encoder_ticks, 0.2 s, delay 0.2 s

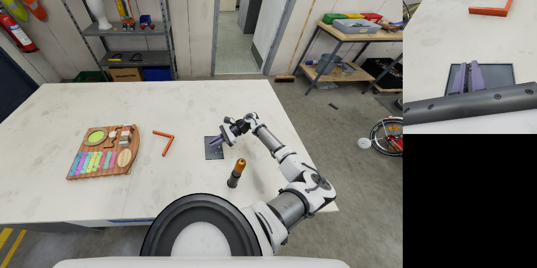R joints 72 70 -99 85 -52 82 -98, 676 -56 53, -22 81 -54, 97 26 0, 8. Torso joints 660. Base. Head 0 52. Camera 245 0 685, 62 0 -79, 0 -100 0
2864,2843,916,3017,1461,2987,933,8,660,0,0,2048,2048,2639

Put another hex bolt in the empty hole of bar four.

2756,2928,941,3106,1410,2956,1017,5,660,0,0,2048,2047,2639
